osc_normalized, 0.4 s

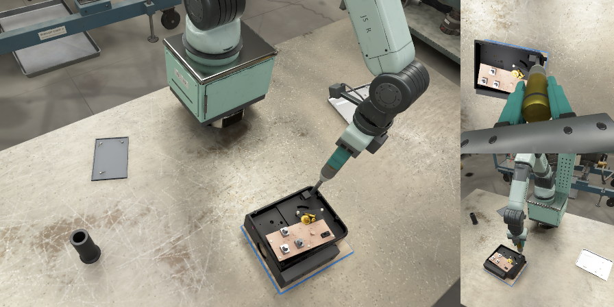R 459 5 239, -11 -4 -99, -26 97 -1, 32. Camera 662 -489 829, -46 40 -80, 57 82 8

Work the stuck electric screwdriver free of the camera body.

[0.004, 0.023, -0.010, -0.037, 0.010, -0.006, 0.99]
